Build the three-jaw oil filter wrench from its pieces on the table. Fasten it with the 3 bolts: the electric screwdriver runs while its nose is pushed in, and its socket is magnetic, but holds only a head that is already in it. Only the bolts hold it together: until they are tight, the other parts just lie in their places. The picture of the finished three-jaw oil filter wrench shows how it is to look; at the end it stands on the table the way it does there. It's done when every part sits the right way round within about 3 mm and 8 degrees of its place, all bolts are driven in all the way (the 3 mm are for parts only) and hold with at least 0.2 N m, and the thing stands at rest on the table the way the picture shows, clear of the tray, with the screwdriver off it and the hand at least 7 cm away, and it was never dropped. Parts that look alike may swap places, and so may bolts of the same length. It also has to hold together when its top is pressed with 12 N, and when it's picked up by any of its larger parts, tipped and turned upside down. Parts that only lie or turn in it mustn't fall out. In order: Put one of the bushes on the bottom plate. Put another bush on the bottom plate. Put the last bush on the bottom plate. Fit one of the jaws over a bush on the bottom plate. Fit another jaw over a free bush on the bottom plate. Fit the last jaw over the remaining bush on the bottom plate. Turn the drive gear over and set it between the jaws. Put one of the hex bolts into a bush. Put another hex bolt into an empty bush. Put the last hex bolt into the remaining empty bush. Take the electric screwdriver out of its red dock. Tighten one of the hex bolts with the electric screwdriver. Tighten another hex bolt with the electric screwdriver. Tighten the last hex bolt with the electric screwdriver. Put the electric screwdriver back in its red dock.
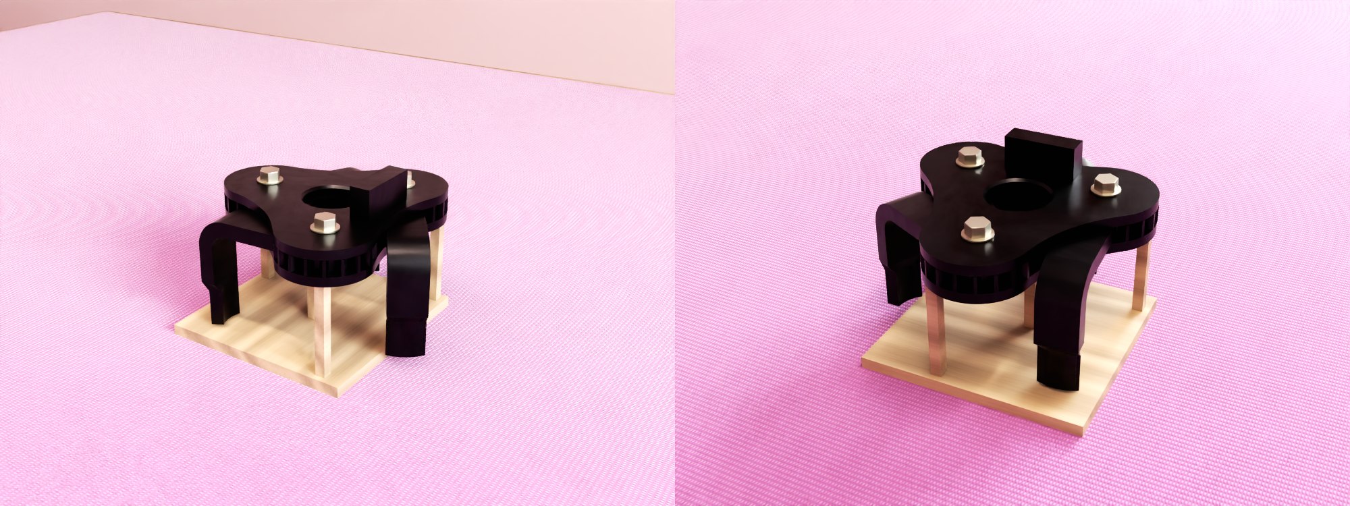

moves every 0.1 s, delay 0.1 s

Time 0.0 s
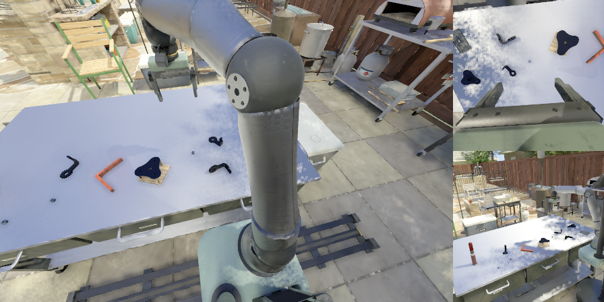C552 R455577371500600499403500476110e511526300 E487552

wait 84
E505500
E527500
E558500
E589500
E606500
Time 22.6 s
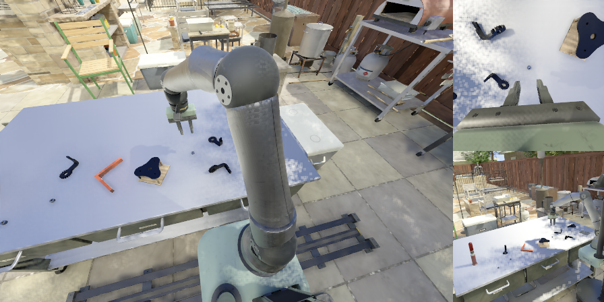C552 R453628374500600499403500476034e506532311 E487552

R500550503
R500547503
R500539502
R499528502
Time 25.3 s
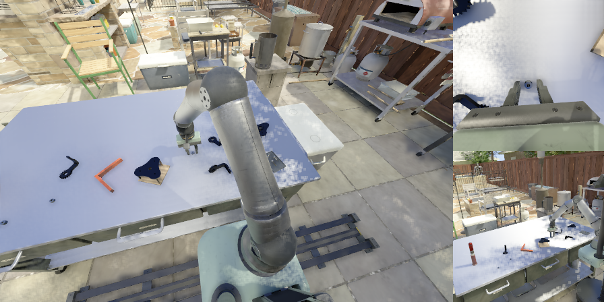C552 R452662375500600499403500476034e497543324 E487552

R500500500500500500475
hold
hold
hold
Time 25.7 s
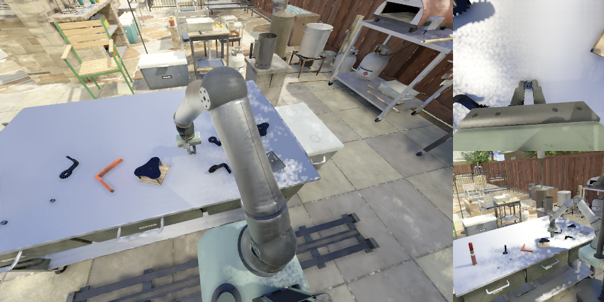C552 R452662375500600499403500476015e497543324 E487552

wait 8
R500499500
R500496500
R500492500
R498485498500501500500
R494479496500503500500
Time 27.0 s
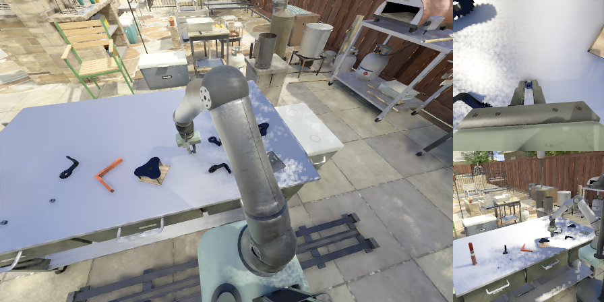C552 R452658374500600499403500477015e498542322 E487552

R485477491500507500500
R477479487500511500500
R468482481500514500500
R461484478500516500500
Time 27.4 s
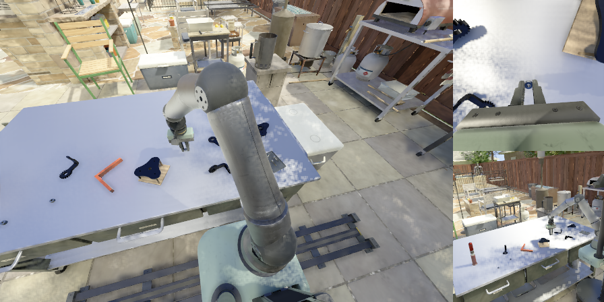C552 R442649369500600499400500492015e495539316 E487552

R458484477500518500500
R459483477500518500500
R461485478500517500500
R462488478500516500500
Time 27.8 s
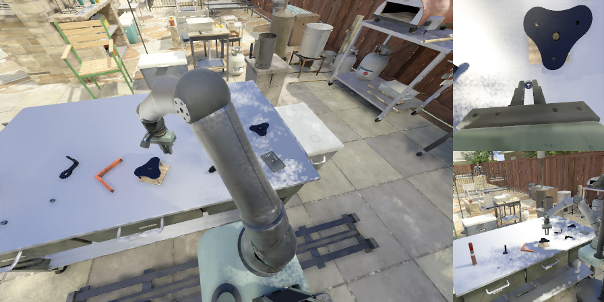C552 R424642359500600499402500519015e486539309 E487552

R468493481500514500500
R476499485500511500500
R486505491500506501500
R493510495500503501500
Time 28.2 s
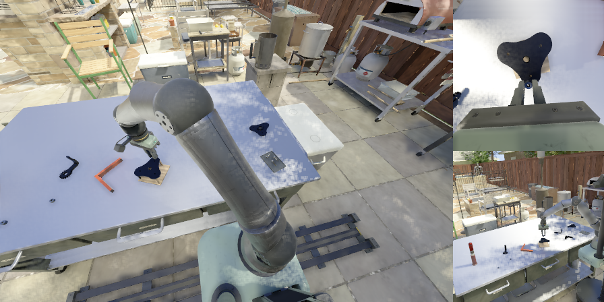C552 R413641352500600499406500535015e480541306 E487552

R498510498
R500508500
R501504501
hold
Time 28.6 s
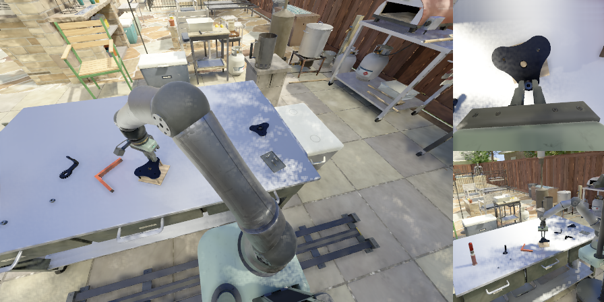C552 R413645352500600499407500536015e479542306 E487552

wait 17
R500501500
R500502500
R500503500
R500504500
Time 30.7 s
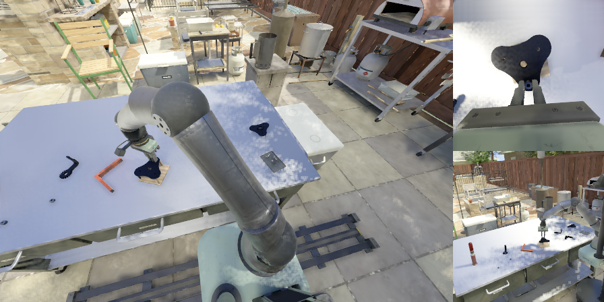C552 R413645352500600499407500536015e479543307 E487552

R500505500
R500504500
R500503500
hold
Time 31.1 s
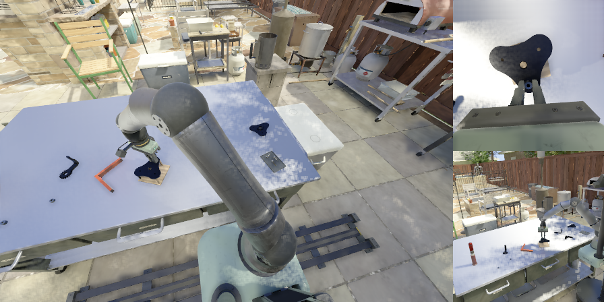C552 R413647352500600499407500536015e478543307 E487552

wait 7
R499500499
hold
hold
hold
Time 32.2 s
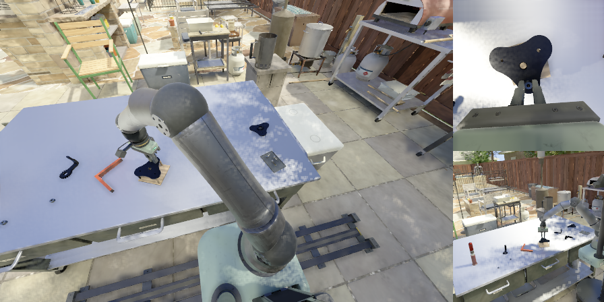C552 R413647351500600499407500536015e478543307 E487552

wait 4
R500500500500500500514
R500500500500500500509
hold
hold
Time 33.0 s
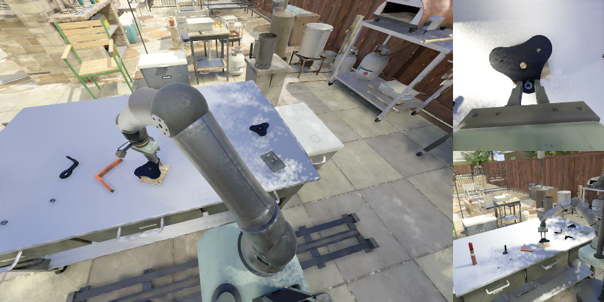C552 R413647351500600499407500536024e478543307 E487552

hold
R500499500
R499496500
R499493500
R500490500
R501490500
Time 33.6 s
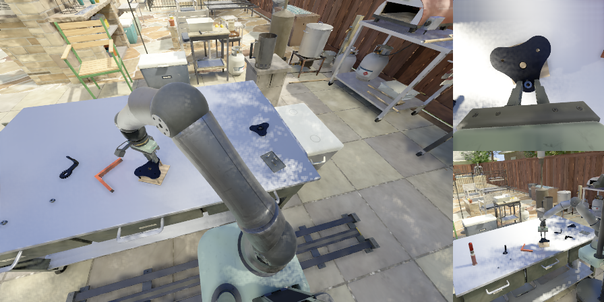C552 R413645351500600499407500536024e479542306 E487552

R500492500
R499495500
hold
hold
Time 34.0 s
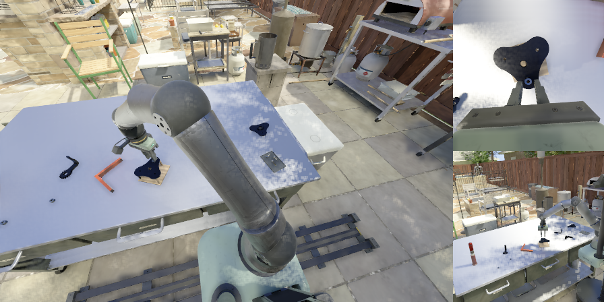C552 R413642351500600499407500536024e480541306 E487552

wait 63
R500497500
R500491500
R499482499500500500509
R498474500
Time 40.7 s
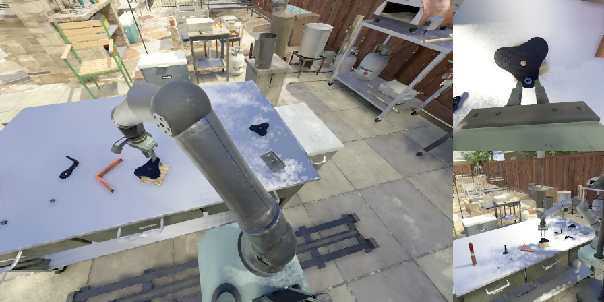C552 R413639351500600499407500536029e481540305 E487552

R498474500
R500479500
R500487500
R500494500
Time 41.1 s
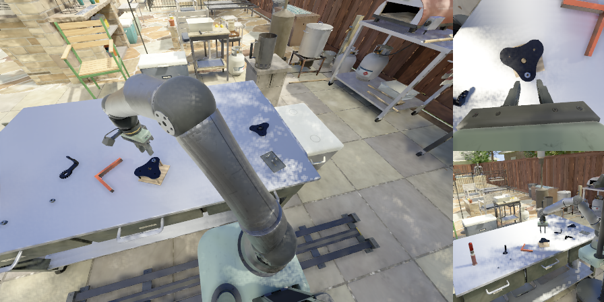C552 R412629351500600499407500536033e483538303 E487552

hold
hold
hold
hold
B500504500
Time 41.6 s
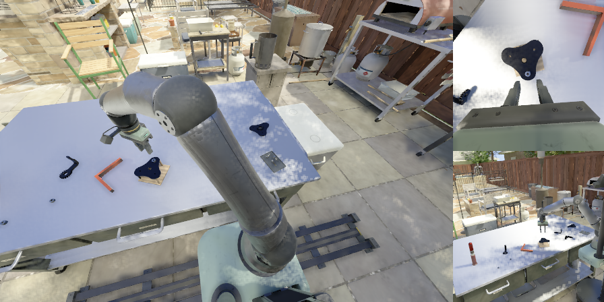C552 R412628351500600499407500536033e483538303 E487552

B500513500
B500524500
B500535500
B500545500
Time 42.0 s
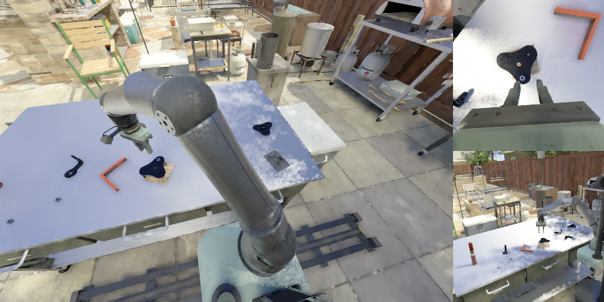C552 R412628351500600499407500536033e482538303 E487552

B500553500
B500559500
B500563500
B500565500
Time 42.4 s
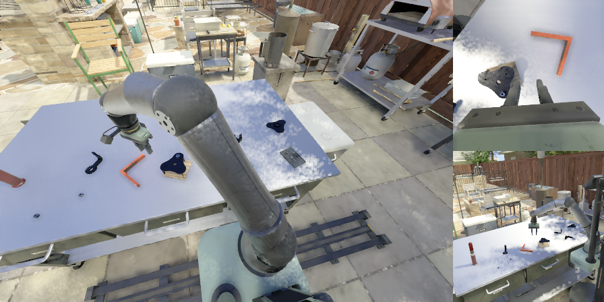C552 R412628351500600499407500536033e483538303 E487552

B500564500
B500561500
B500557500
B500550500
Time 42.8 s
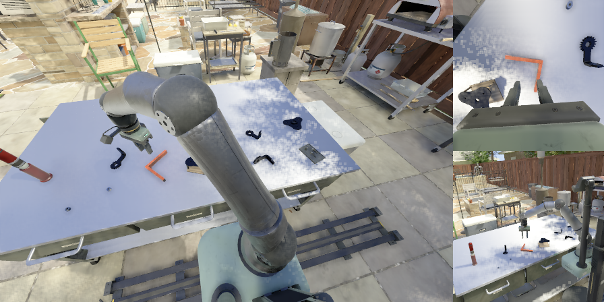C552 R412628351500600499407500536033e483538303 E487552

B500542500
B500532499
B500522499
B500510500
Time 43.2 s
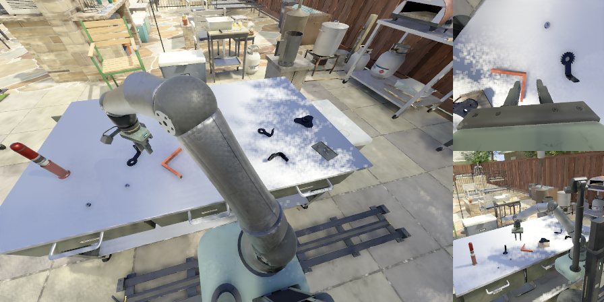C552 R412628351500600499407500536033e483538303 E487552

hold
hold
hold
hold
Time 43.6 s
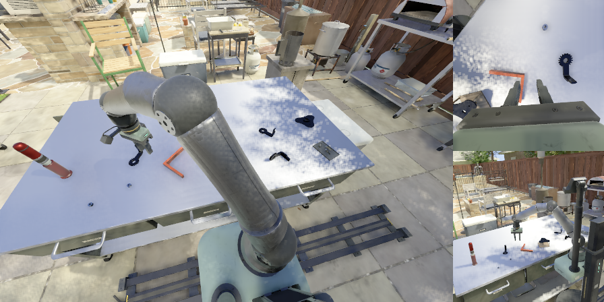C552 R412628351500600499407500536033e483538303 E487552

hold
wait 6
R498502498
R495504494
R488507488
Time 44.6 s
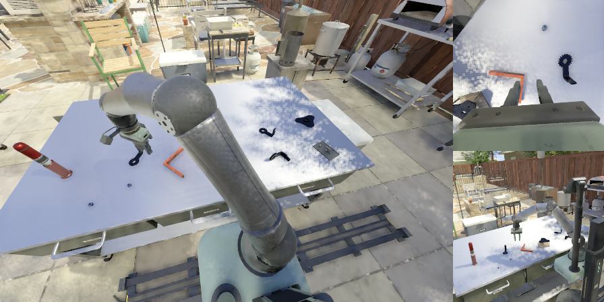C552 R411629350500600499407500536033e482538303 E487552

R482510483
R477515478
R474521475
R472524473
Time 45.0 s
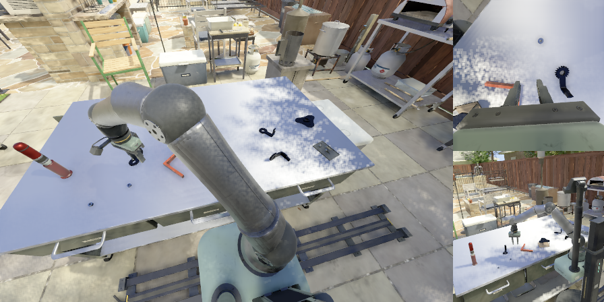C552 R401635341500600499407500536033e475542301 E487552

R471525473
R474524476
R476524479
R482522485
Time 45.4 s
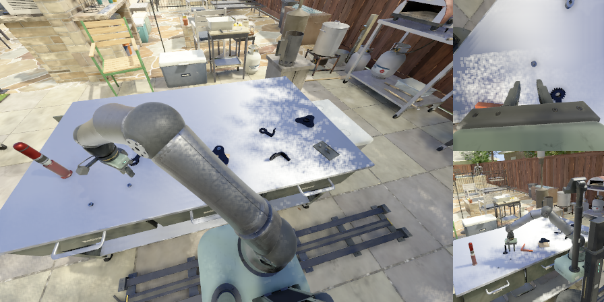C552 R390646330500600499407500536033e466549299 E487552

R489520490
R495514495
R498509498
R500505500
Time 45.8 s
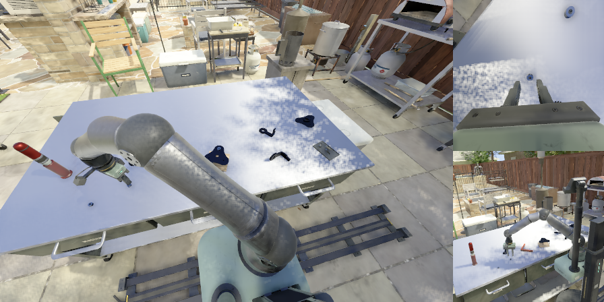C552 R387653327500600499407500536033e462553298 E487552

R500502500
hold
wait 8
R500501500
R499504500
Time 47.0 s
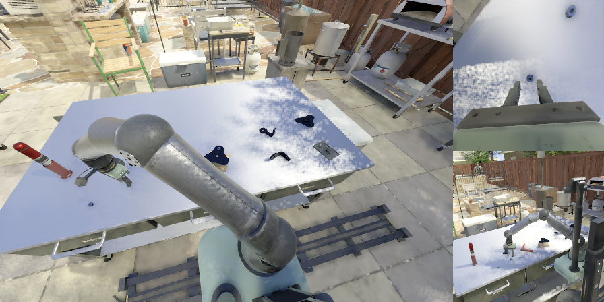C552 R387654327500600499407500536033e462553298 E487552

R498507501
R497511501
R498514501
R499514500
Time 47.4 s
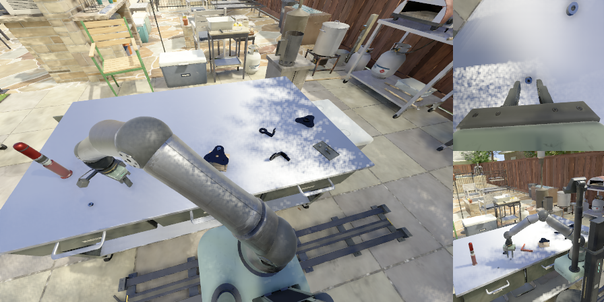C552 R386658327500600499407500536033e460555299 E487552

R500511500
R500508500
R500505500
hold
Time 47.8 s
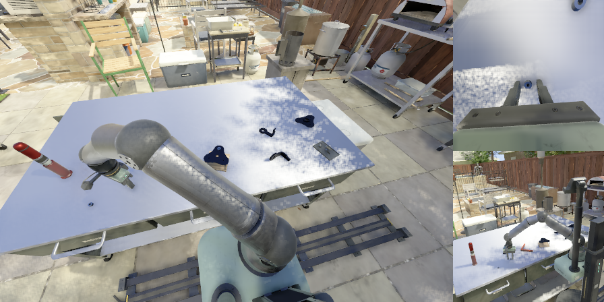C552 R386662327500600499407500536033e459557299 E487552

hold
R500500500500500500476
hold
hold
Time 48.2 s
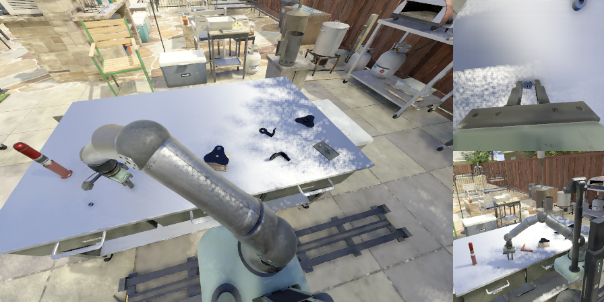C552 R386662327500600499407500536016e459557299 E487552

hold
hold
R500500500500500500493
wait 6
R500497500
R500492501
R503486501500499500500
R507482502500497500500
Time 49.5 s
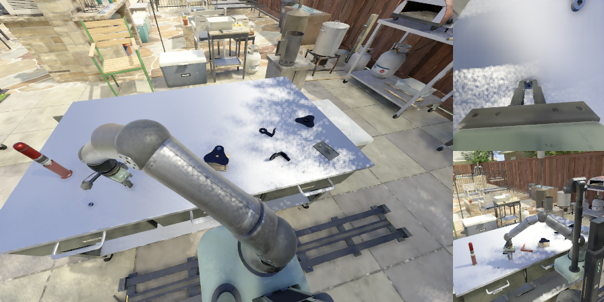C552 R386660327500600499407500536015e460555299 E487552

R516481504500493500500
R527482508500489499500
R536485511500486499500
R543489514500483500500
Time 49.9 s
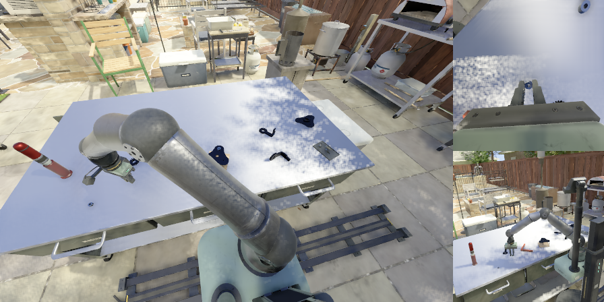C552 R395652330500600499403500524015e470546300 E487552

R548491516500482500500
R549491516500482499500
R549491516500482499500
R550491517499481499500
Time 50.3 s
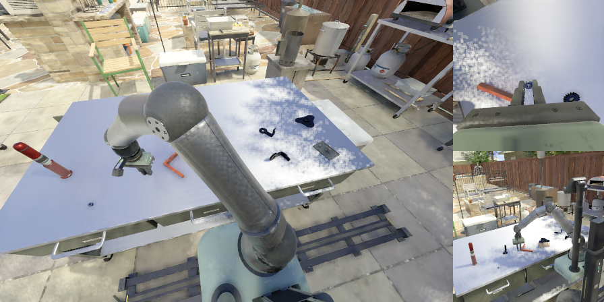C552 R416647337500600500400500496015e485537302 E487552

R549491516499481499500
R547493514500482500500
R548493514500482500500
R549492515500482499500
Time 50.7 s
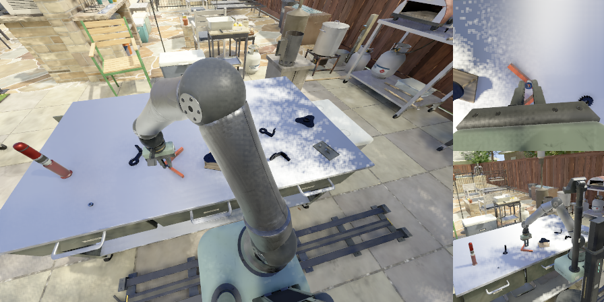C552 R438644344500600499405500468015e499530302 E487552

R549491514500481499500
R548491511500481500500
R547493511500482500500
R546494513500482499500
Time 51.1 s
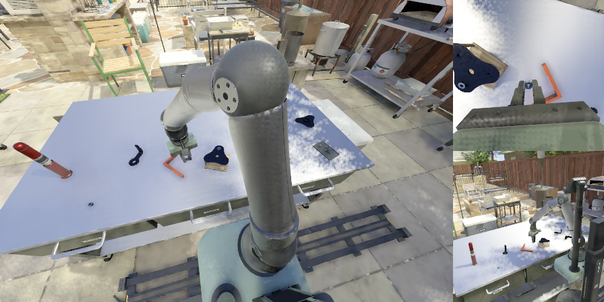C552 R459640350500600499418500442015e511525299 E487552

R540498513500484499500
R531503510500488499500
R520509507500492499500
R510513505500496500500
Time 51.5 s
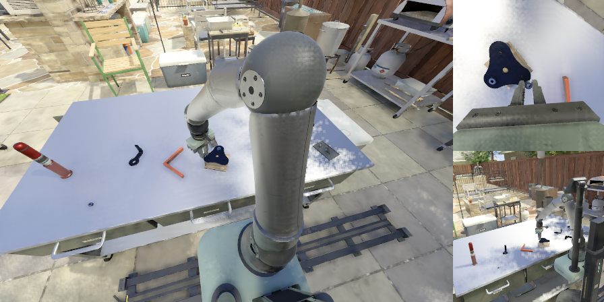C552 R475640355501600500433500426015e516524299 E487552

R504513502
R502510501
R501505500
hold
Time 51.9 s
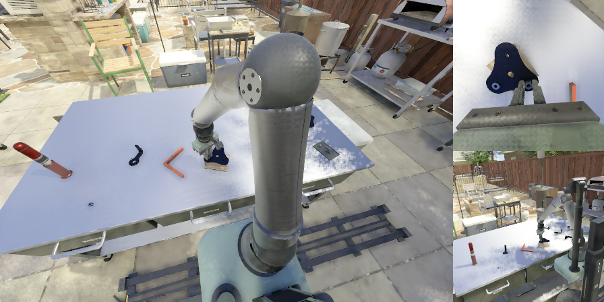C552 R477645356500600499434500425015e516525301 E487552

hold
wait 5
R499501500
hold
R500503501
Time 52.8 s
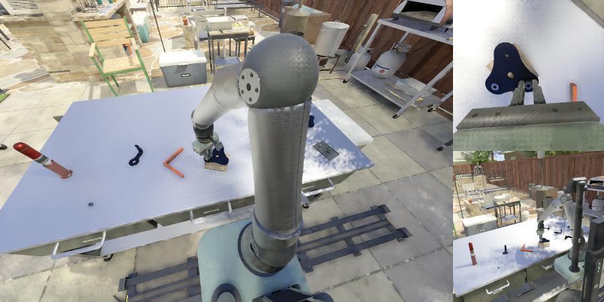C552 R477645356500600499434500425015e516525301 E487552

R500504501
R500503500
R500502499
hold
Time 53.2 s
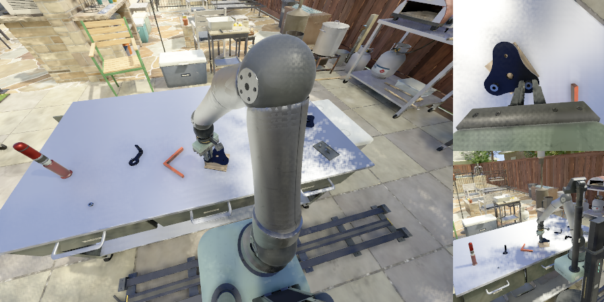C552 R477647356500600500434500425015e515526302 E487552

hold
hold
hold
hold
hold
hold
hold
R501500501
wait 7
R500500500500500500515
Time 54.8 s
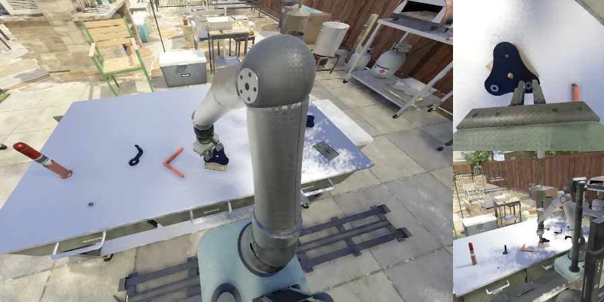C552 R477647356500600499434500425015e515526302 E487552

R500500500500500500509
hold
R500498500
R500496500
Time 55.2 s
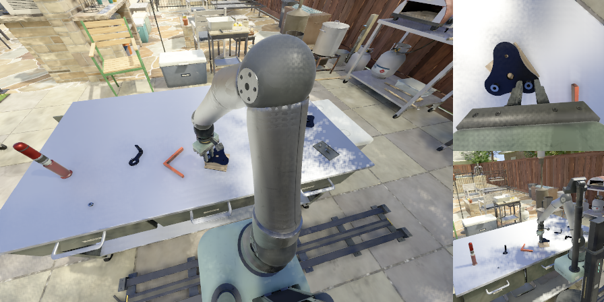C552 R477646356500600499434500425024e515526302 E487552

R500492500
R500490500
R500490501
R500492501
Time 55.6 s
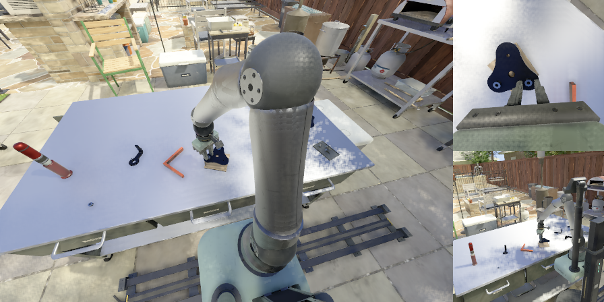C552 R477643356500600500434500425024e516525300 E487552

R500495500
R500498500
hold
hold
hold
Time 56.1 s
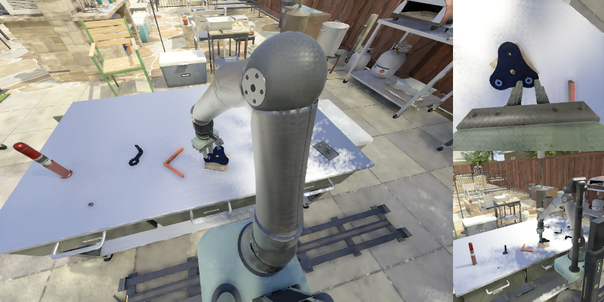C552 R477641356500600499434500425024e517524299 E487552

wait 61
R497497498
R491495496500500500510
R481494493
R471494489
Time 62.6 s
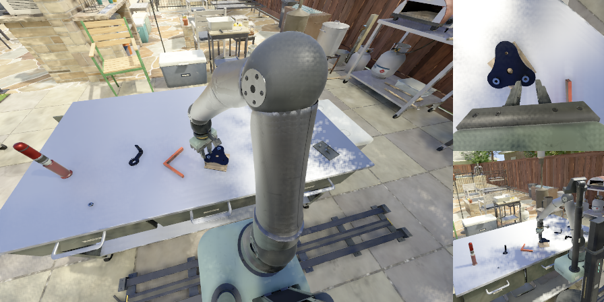C552 R473639354501600499434500425034e515524298 E487552

R460498484
R453501480
R452502480
R453501481
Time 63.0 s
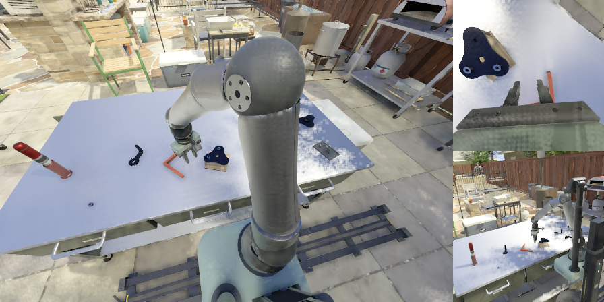C552 R454639346501600500434500425034e508526299 E487552

R454502481
R455503480
R455504480
R454505480
